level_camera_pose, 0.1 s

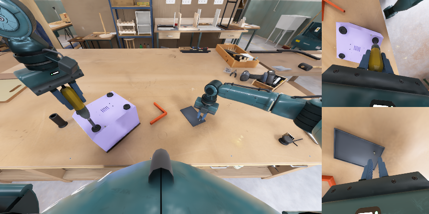R 237 498 400, 0 100 0, 86 1 -51, 16. L -270 233 247, 0 100 0, -56 0 -83, 29. Base. Head 0 46. Camera 547, 0 72 69, 100 0 0
R559625350500600500586501449016 L433558312500600500444500417029 B500500500 E500500

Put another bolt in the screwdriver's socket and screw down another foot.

L433559312500600500444500417000 E500499
